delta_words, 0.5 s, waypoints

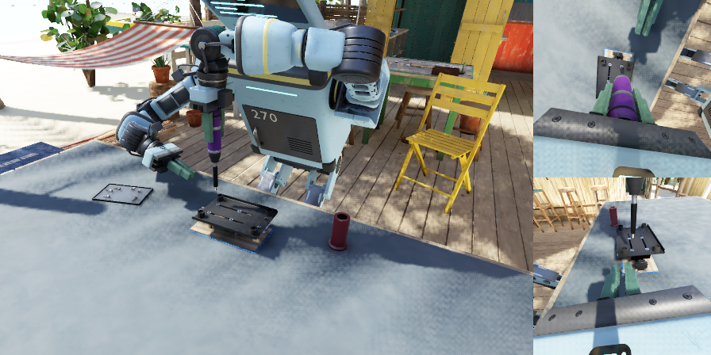R -202 465 877, 83 32 -45, -41 -16 -90, 11. L -116 312 799, -1 100 0, 48 0 88, 33. Base. Camera 566, 2 47 88, 100 -4 0

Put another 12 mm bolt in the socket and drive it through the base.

R left 24 down 6 away 9 tipnear 29 ccw 18 tipleft 27 L right 45 down 21 near 68 tipaway 0 close 33 B500500500
